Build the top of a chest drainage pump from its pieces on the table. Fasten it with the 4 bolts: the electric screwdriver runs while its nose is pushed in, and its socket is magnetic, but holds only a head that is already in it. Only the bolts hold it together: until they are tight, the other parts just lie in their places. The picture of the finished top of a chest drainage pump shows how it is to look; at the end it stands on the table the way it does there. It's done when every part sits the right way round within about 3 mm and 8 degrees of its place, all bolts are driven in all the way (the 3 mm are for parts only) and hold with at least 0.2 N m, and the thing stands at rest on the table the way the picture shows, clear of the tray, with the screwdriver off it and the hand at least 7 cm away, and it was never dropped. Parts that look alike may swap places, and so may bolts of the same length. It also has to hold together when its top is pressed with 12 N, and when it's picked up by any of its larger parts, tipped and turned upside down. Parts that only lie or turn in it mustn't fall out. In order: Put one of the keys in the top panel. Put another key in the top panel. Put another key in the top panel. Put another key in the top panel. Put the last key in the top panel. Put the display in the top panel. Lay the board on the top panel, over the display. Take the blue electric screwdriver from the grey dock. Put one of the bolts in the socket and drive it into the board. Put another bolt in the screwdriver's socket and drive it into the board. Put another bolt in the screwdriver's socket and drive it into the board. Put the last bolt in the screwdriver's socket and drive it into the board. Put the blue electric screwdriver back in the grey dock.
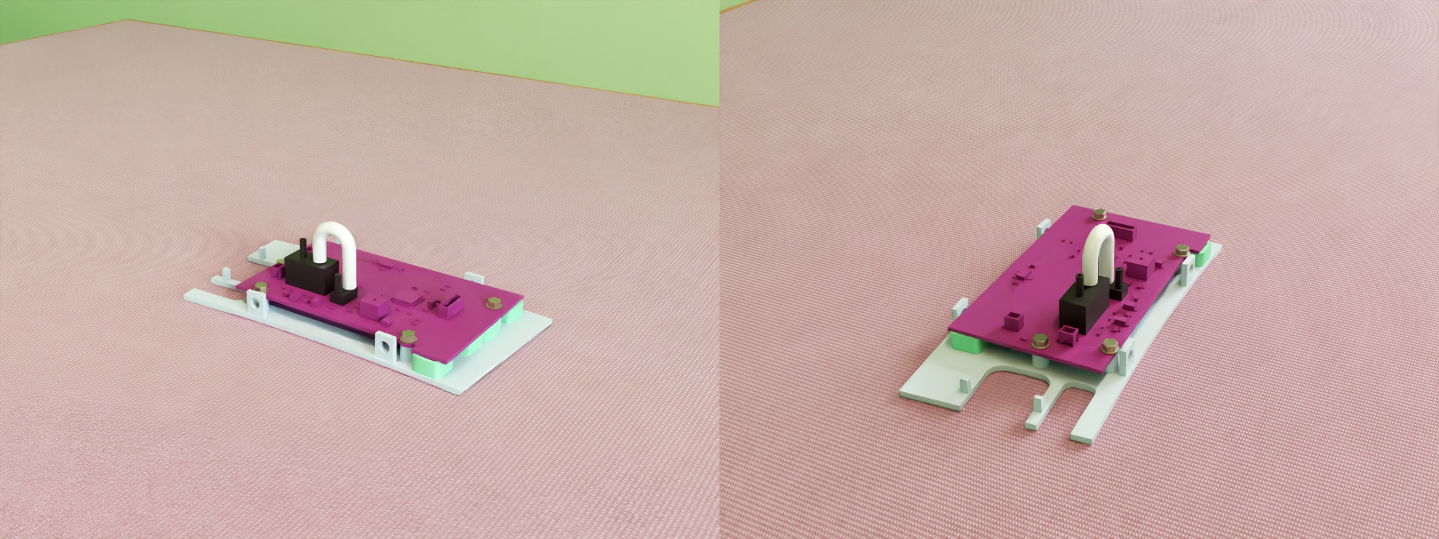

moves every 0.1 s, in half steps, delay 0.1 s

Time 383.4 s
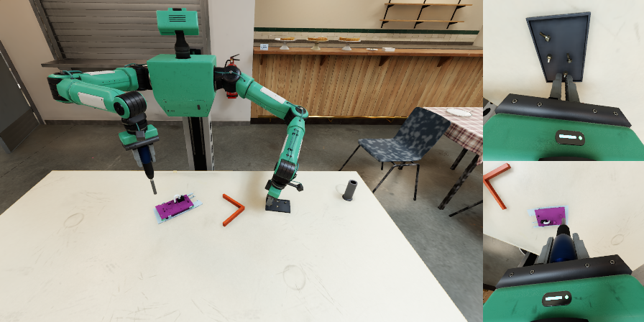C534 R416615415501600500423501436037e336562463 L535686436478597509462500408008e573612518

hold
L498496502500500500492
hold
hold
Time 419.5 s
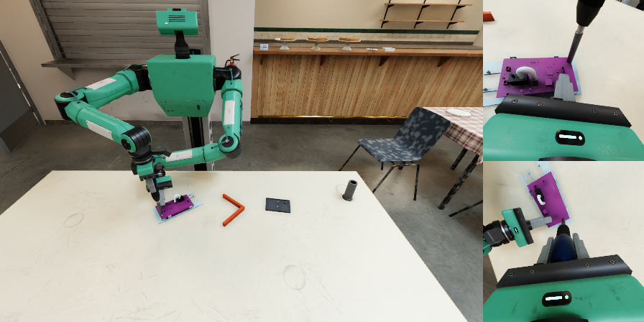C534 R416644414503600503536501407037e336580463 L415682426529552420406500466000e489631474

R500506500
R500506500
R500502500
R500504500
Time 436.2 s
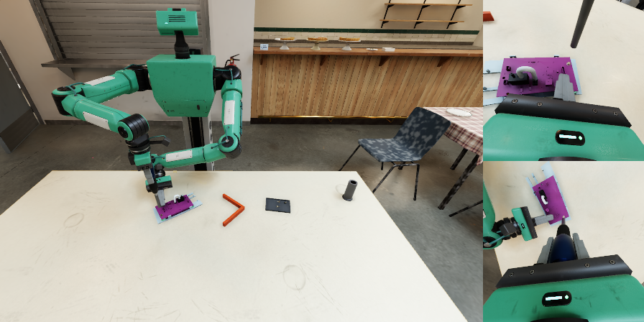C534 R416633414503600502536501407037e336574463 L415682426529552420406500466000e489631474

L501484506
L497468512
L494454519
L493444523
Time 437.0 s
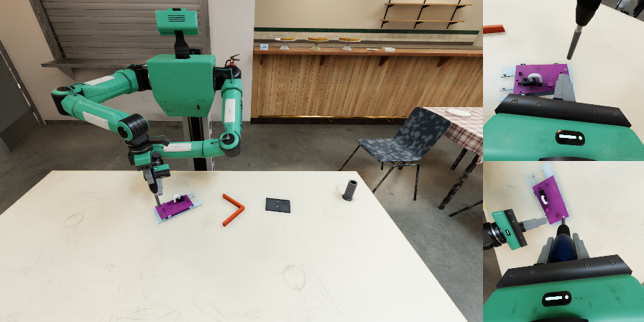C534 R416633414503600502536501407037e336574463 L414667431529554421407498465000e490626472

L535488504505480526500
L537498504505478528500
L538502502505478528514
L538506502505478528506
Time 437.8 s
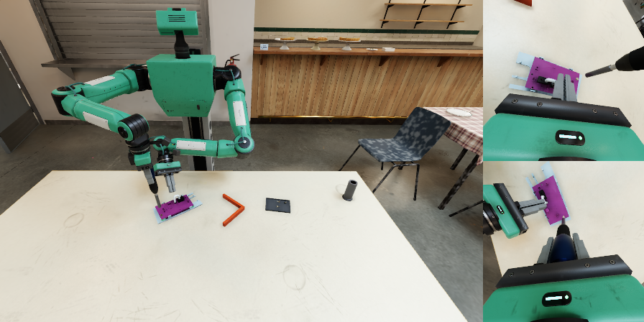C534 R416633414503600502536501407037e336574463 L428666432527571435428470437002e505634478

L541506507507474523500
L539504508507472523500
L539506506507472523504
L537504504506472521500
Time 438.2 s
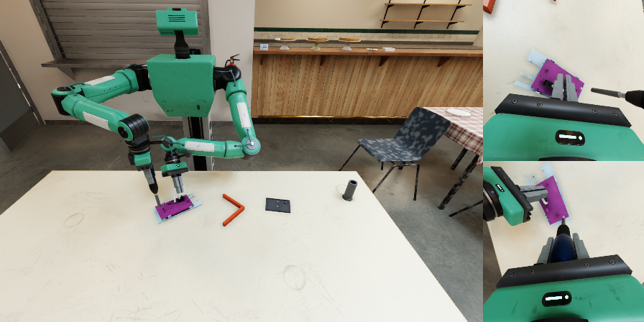C534 R417633414503600502536501407037e336574463 L436668433525579444448462423004e512638484

L539502504506470521500
L538502502508470521500
L540504501508470519500
L541502503508468517500
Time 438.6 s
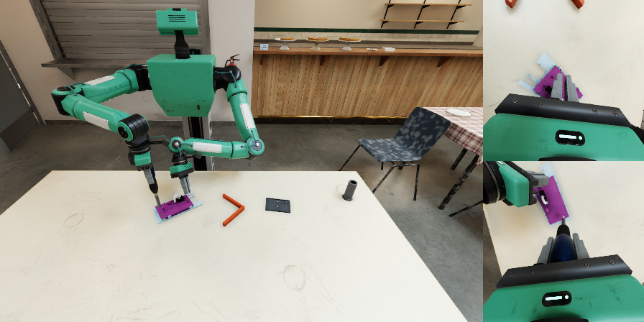C534 R417633414503600502536501407037e336574463 L444669433523586454472460413006e517642489

L539500506508468517503
L537502504508468517500
L537504504508468515500
L539504504508468515500
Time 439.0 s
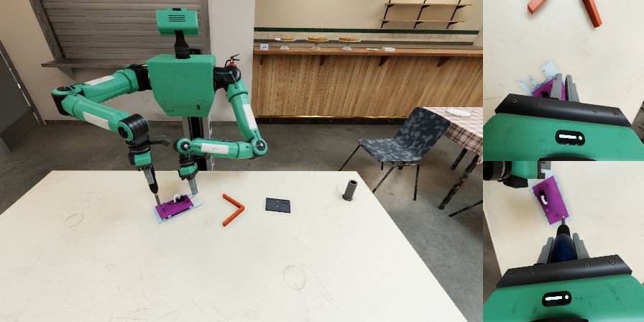C534 R417633414503600502536501407037e336574463 L452669433521591464498464407008e521645494

L541502503506466513500
L541502503503466512500
L540502501501464512500
L540502501499464512500
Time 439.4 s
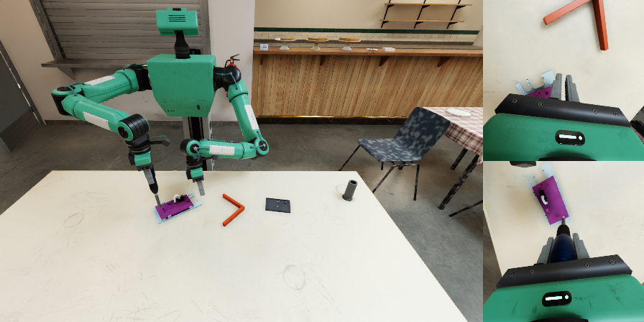C534 R417633414503600502536501407037e336574463 L461670433519594473524469408008e523648498

L540504501499464510500
L538502502499466508500
L540500501499464508500
L540498501499464510500
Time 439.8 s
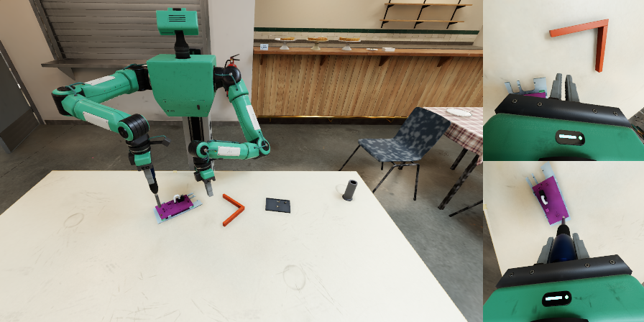C534 R417633414503600502536501407037e336574463 L469671433518596477549472418008e525651503

L540500501499464510500
L540502501501464508500
L538502502501462506500
L538502502501464506500e505502511
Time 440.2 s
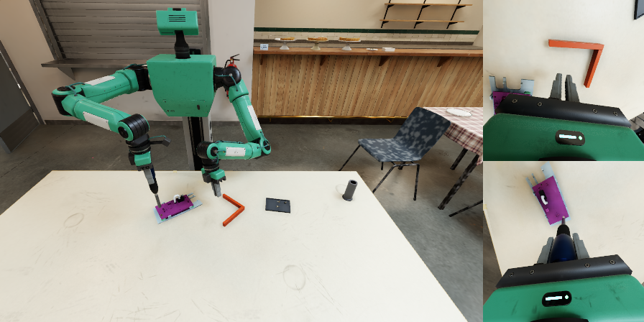C534 R417633414503600502536501407037e336574463 L477672433516597481568475431008e527653507

L541500503499464508500e519494510
L545500503499462508500e531486505
L545502503501462506500e532484502
L542502501501464506500e532480500
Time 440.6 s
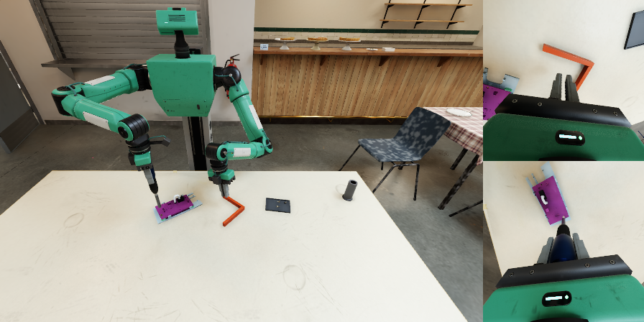C534 R417634414503600502536501407037e336574463 L486672433515598486587480455008e531652510

L542500501501464506500e532480500
L542500501501462506500e532478500
L540502500500462504500e530478499
L540500500500464504500e530476499
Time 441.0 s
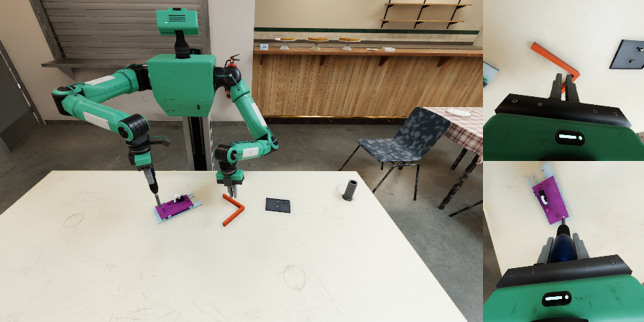C534 R417634414503600502536501407037e336574463 L495673433514599491597484480008e538648511

L538498502500464504500e530478499
L538498502500464504500e530476501
L538500502498462502500e530476503
L540500501496462502500e531474505
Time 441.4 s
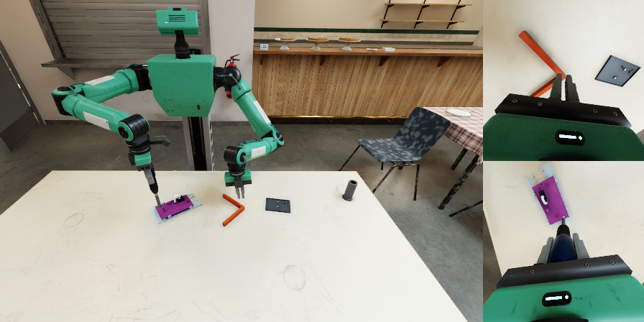C534 R417634414503600502536501407037e336574463 L504674433513599495599487506008e545643511

L541500503496464502500e533476506
L540498501496464502500e531474507
L540498500496464502500
L540498498496462500500
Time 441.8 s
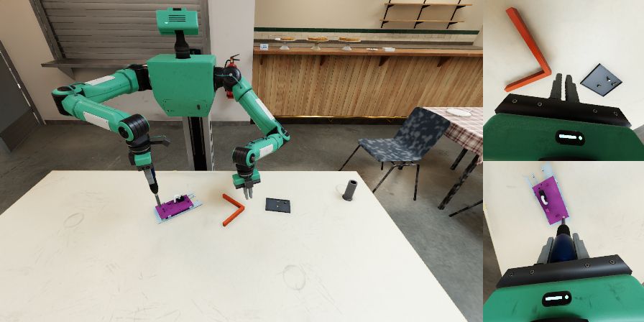C534 R417634414503600502536501407037e336574463 L512674433513599497594489532008e552638513

L540502498496462500500
L538502500496462500500
L541500503496462500500
L539500506496464500500
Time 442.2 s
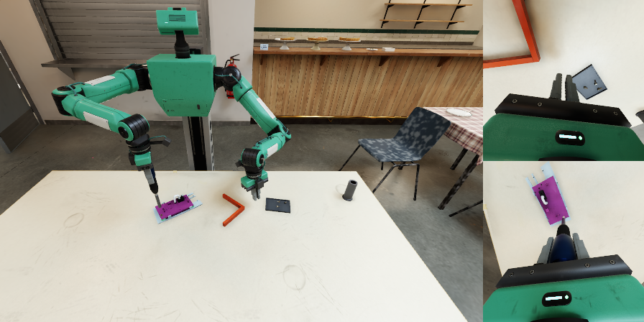C534 R417634414503600502536501407037e336574463 L521675432513599497582491557008e554638516

L541502503496464500500
L538504500496464500500
L540502498494464501500
L540502500496462500500e505500506
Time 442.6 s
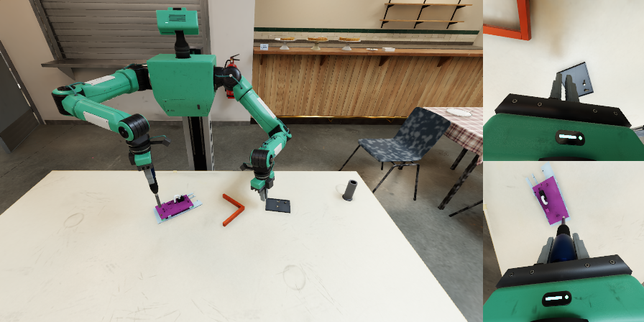C534 R417633414503600502536501407037e336574463 L530676432513599498564493577008e555639519

L542500499496462500500
L540500498496462500500
L538500500496464500500
L538502500496466500500
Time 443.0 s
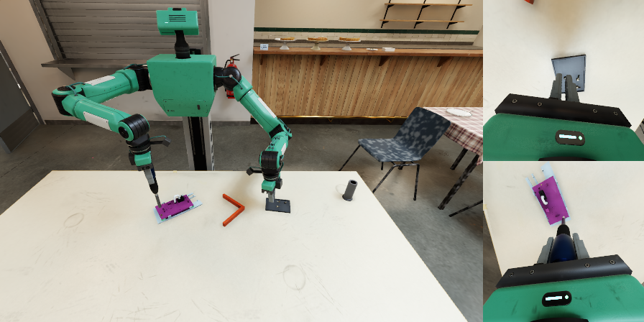C534 R417633414503600502536501407037e336574463 L538676431512599499543496590008e556639521

L536504500496466500500
L530510501496472500500
L521512504498480500500
L513512505498488500500
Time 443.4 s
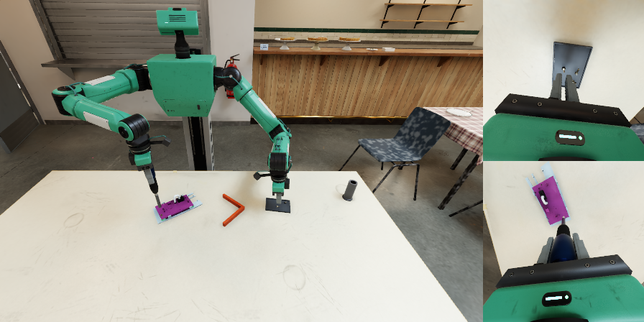C534 R417633414503600502536501407037e336574463 L546678431512599499518499598008e556640522

L504510504
L500504502
L498500502500500498500
hold
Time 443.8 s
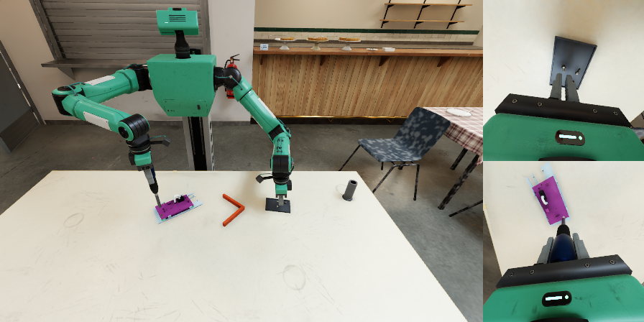C534 R417633414503600502536501407037e336574463 L548681431511599499512500599008e555641523

hold
hold
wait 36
L498500502500496502500
L498502502500492502500
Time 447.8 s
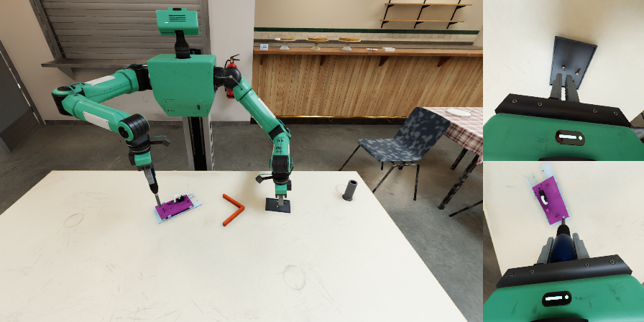C534 R417633414503600502536501407037e336574463 L548681431512599499512500599008e555641523

L498506502500484502500
L498510502500480504500
L498514502498480504500
L496514504498486502500
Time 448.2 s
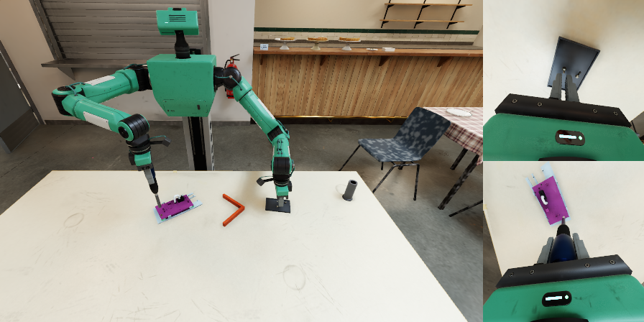C534 R417633414503600502536501407037e336574463 L548683431509600501500499600008e554642523

L496512502500492500500
L498508500
L500504500500500500500
L500502502
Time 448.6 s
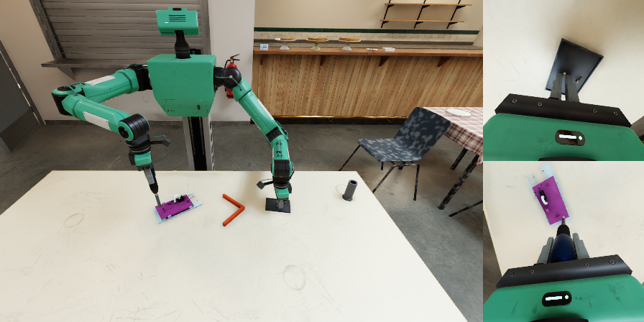C534 R417633414503600502536501407037e336574463 L548686431509600501495499600008e552644523

hold
hold
L498496502500500500492
hold
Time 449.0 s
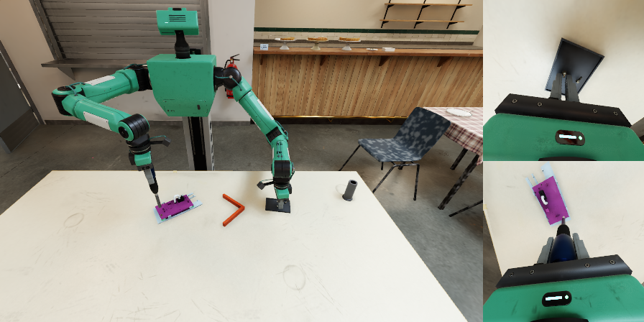C534 R417633414503600502536501407037e336574463 L548686431509600501496499600008e552644523

hold
hold
hold
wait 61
R498488502 L498488502
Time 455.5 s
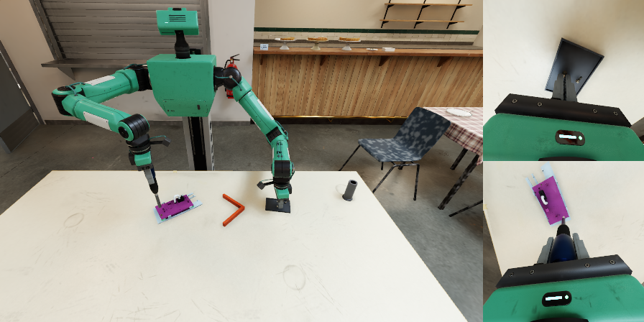C534 R417633414503600502536501407037e336574463 L548686431508600501495499600002e552644523

R498480504 L496476504
R499468508 L485464512502502504500
R501460512 L468458520507504507500e503490490
R508456521 L447460528513508513500e511482487
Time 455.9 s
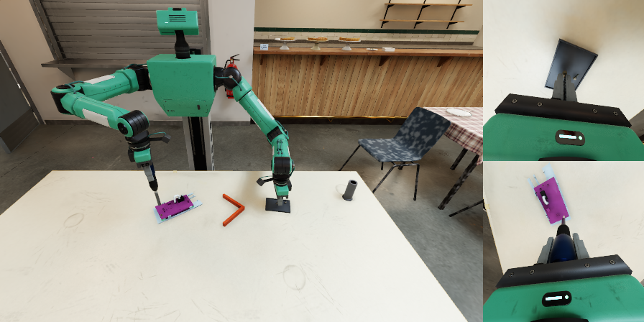C534 R417629414503600502536501407037e335573463 L546681432507600502496498600002e553644523

R514458535 L432466536518510516500e519474486
R521466546 L420476543521512522500e523470487
R524474556 L413482548521514526500e525466487
R529478561 L407486551523516528500e522464483
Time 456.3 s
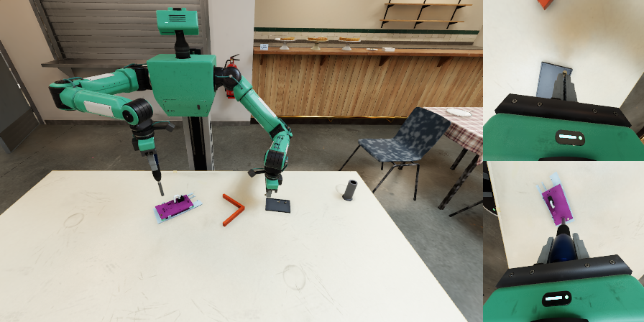C534 R421622422503600502536501407037e335569463 L532676440495599514505486599002e557639521

R529478563 L405482549523514528500e518464478
R529478563 L404482543523514528500e507470473
R525482564 L405482533521514530500e496480466
R525482558 L408484520521512530500e487486459
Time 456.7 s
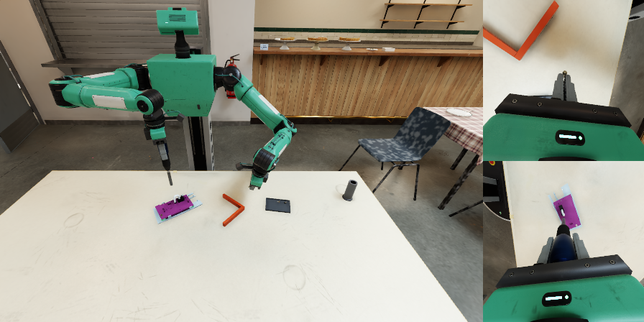C534 R427619434503600502536501407037e336566463 L513673449480593531520473594002e561632518

R523482548 L409486512519512530500e483488454
R520484536 L406486507519512530500e476488450
R513488523 L406486505519512530500e470490449
R506492513498500500500 L404486503518512532500e466492447
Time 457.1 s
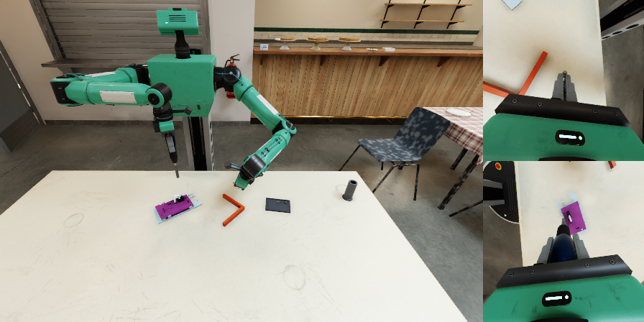C534 R432616443503600502536501407037e339564462 L494670451465581547535465587002e558629509

L405488501516510532500e458502452
L406488490516508532500
L407486480518510532500e435510443
L408484470516510532500
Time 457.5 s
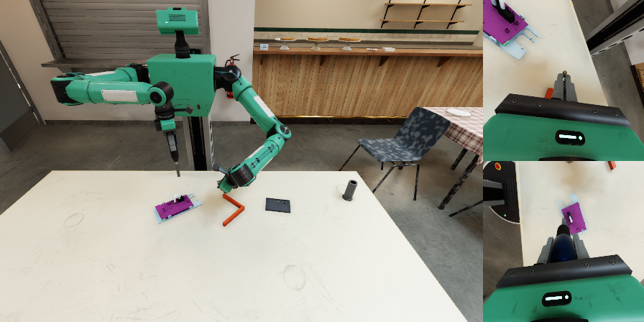C534 R433616444503600501536500407037e340563462 L475668450452565559549464579002e549629500

L409480462514508531500
L409478460514506531500e409512446
L413474459514506531500e413492441
L420480471513504529500
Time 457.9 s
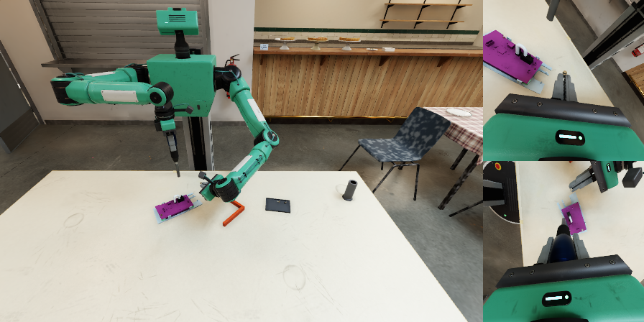C534 R433616444503600501536500407037e340564462 L459665442444548568560468573002e533631488

L426486484511502523500
L434492503506502515500e450510483
L444490518503500510500
L455494527
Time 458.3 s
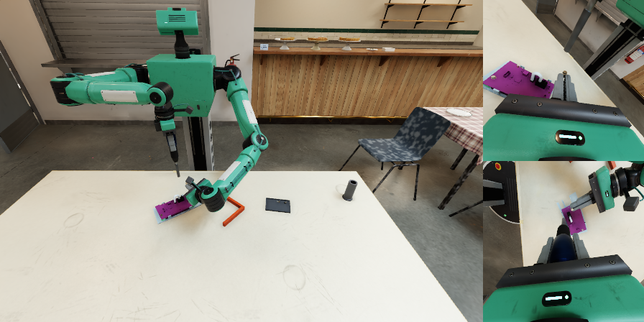C534 R432616444503600501536500407037e340564462 L442662439439532573568473569002e519632481

L463496530500500502500
L475498525
L482500518
L491500511
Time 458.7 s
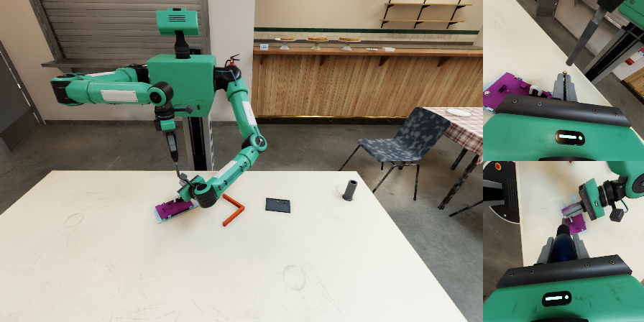C534 R432616444503600501536500407037e340564462 L435661444439531573568474569002e518635483

hold
L500498502
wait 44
L498496502
L498492502
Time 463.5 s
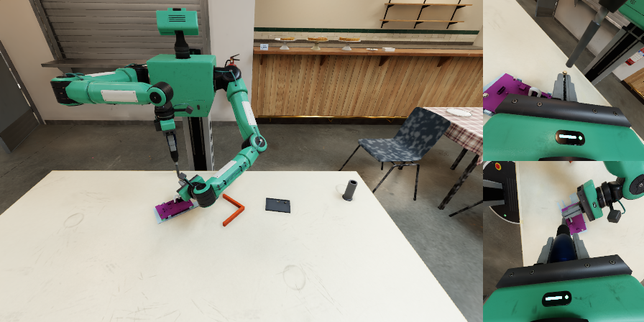C534 R432616444503600501536500407037e340564462 L434661444438531573568474569002e518635483

L498488500
L498486500
L498484500
L498486502
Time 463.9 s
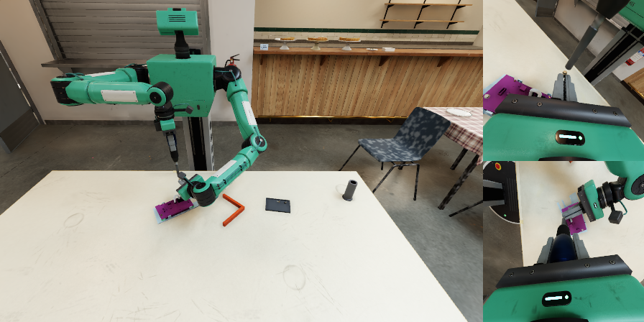C534 R432616444503600501536500407037e340564462 L434660444438531573568474569002e518635483

L498488502
L498490504
L498492502
hold
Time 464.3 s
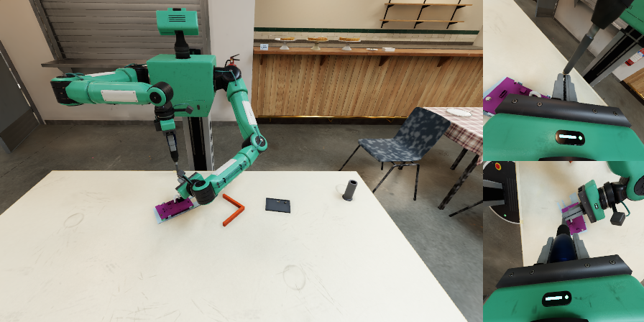C534 R432616444503600501536500407037e340564462 L434658444439531573568474569002e518634483

L500494500
hold
hold
hold
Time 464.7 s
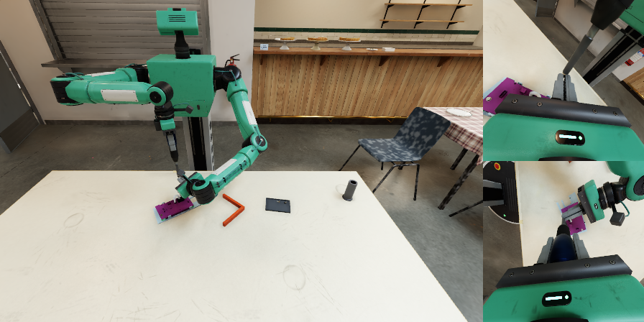C534 R432615444503600501536500407037e340563462 L434657444439531573568474569002e518634482

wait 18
L500496504
hold
L502496504
L502496504498500502500
L502496502495500507500
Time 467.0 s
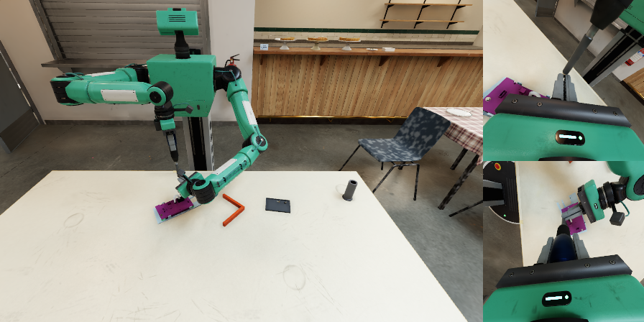C534 R432615444503600501536500407037e340564462 L434657444439531573568474569002e519634483

L500496500487500513500
L498494498482500518500
R498498502500508502500 L496494498482500520500
R498498502500526502500e504492500 L496496498484500518500
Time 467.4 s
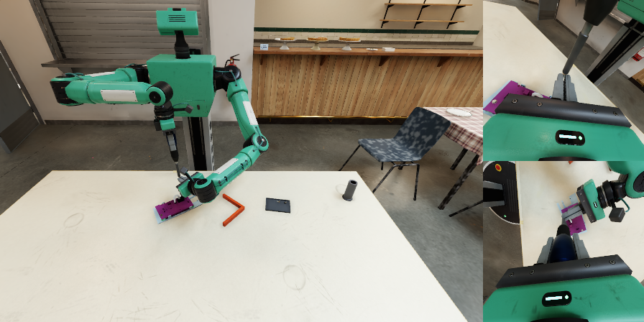C534 R433615444504600501536500407037e339564462 L434657444436532570569485570002e520635484

R498498504500548502500 L498496500487500513500
R499496506500568502500 L500496500491500509500
R499496506500582502500 L500496502
R498496504500586502500
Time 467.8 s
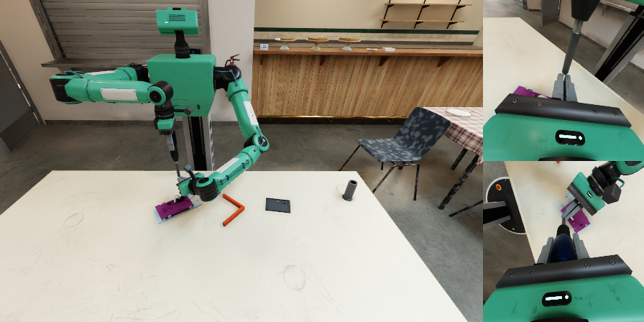C534 R432615444503600500506500400037e339562463 L433657444433532567570499571002e521636486

R498496504500588502500
R498498504500588500500
R499498506500578500500e504486502
R499498506500560500500 L498498500
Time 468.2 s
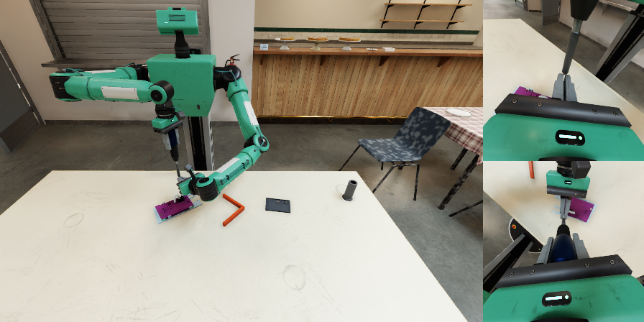C534 R432615444503600498446500416037e340560463 L433657444433532567570500571002e521636486

R501496506500538502500
R500496504502518502500 L500500502
L500500502
hold
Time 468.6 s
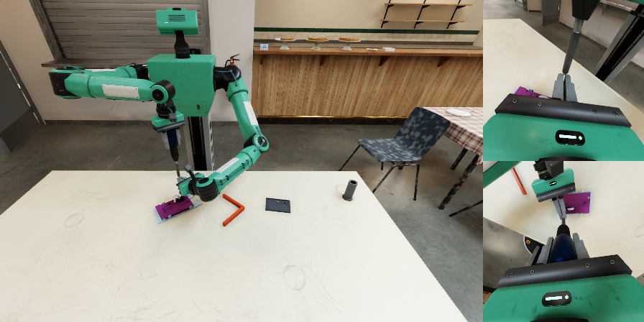C534 R433615445502600497423500436037e340557463 L433657443433532567570500571002e521636486

hold
hold
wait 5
R498496504
hold
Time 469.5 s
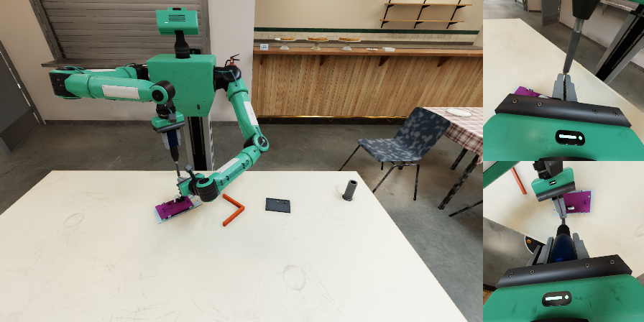C534 R433615445502600498423500436037e340558463 L433657443433532567570500571002e521637486

hold
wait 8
L500502502
L500504502502500498500
L500506504507500493500
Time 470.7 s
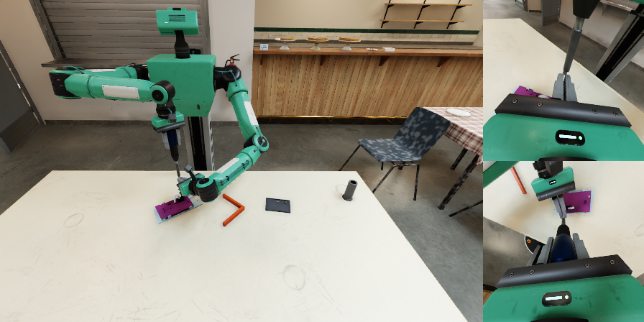C534 R432615445502600498423500436037e340558463 L433658443433532567570500571002e521637486

L500504504513500488500
L500504504518500482500
L500504504520500480500
L500504504518500482500
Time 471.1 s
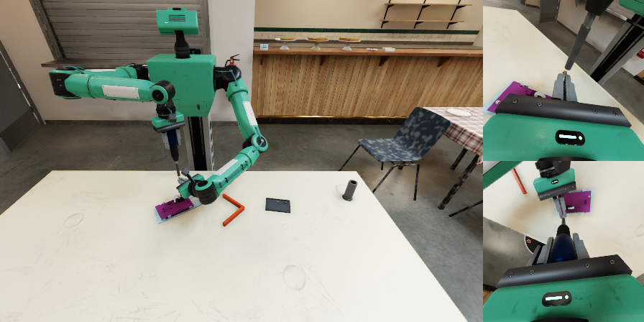C534 R433615445502600498423500436037e340558463 L434659444435531569570488571002e519636485

L501504506513500487500
L500502504
hold
L500498502500500498500
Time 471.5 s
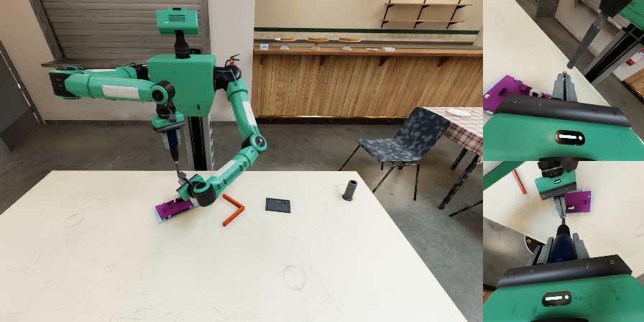C534 R432615445502600498423500436037e340558463 L434660444438531572568474569002e518635483

hold
hold
L498498502
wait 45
L498494502
L498490502
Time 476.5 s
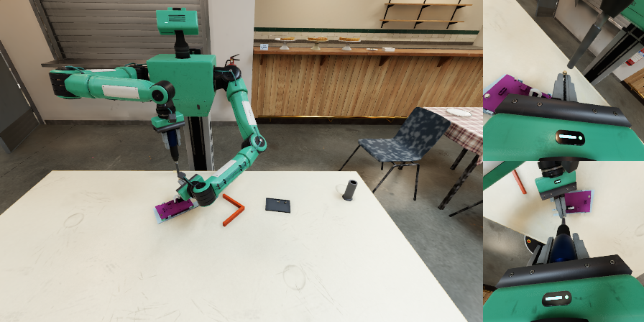C534 R432615445502600498423500436037e340558463 L434660444438531572568474569002e518635483

L500486502
L502486502500500502500
L502488502
L500490502
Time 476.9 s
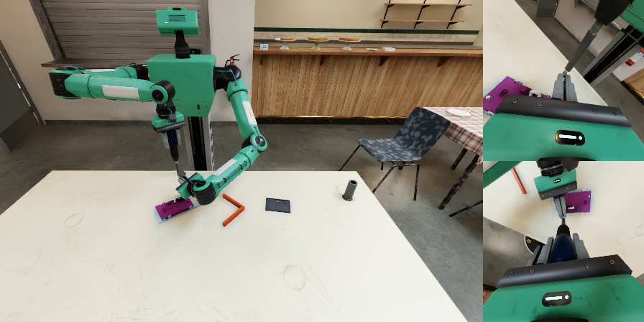C534 R432615445502600498423500436037e340558463 L434658444438531572568474569002e518634483

L500490502
L500492504
L498492504
R498498502498500500500
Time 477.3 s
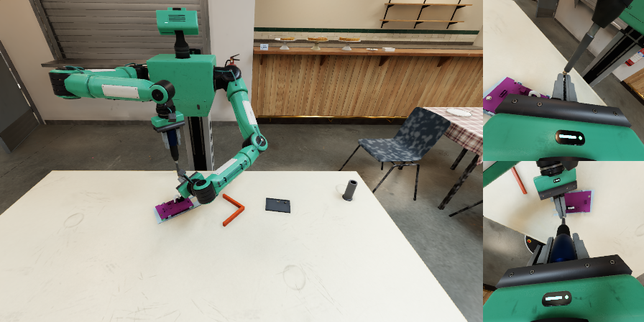C534 R433615445502600498423501436037e340557463 L434657444438531572568474569002e519634483

hold
L498494502
hold
hold
hold
